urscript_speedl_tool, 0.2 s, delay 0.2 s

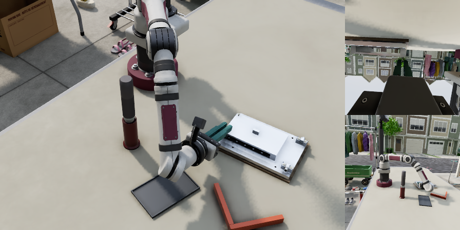R 153 761 751, 61 24 76, -78 -3 63, 6. Camera 821, 1 69 72, 100 -1 0

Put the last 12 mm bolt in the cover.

speedl(in_tool([0.017, -0.001, 0.005, 0.00, 0.00, 0.00]), a=5)
rq_move(255)
